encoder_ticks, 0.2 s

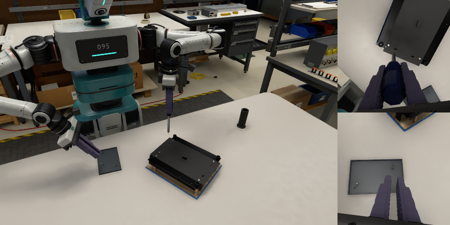R joints 69 67 -100 131 -112 39 -7, 341 -123 94, 16 54 -83, 95 -30 -1, 11. L joints 96 54 -86 126 -82 94 -48, 359 200 243, 1 -1 -100, 86 -50 1, 29. Torso joints 389. Base. Camera 1091 -165 782, -74 37 -57, 43 90 2
2835,2814,907,3538,777,2497,1968,11,3139,2663,1064,3481,1109,3119,1506,29,389,0,0,2048

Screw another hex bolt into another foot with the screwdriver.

2833,2764,918,3572,679,2621,2156,21,3126,2754,1053,3519,1093,3112,1451,0,387,0,0,2048
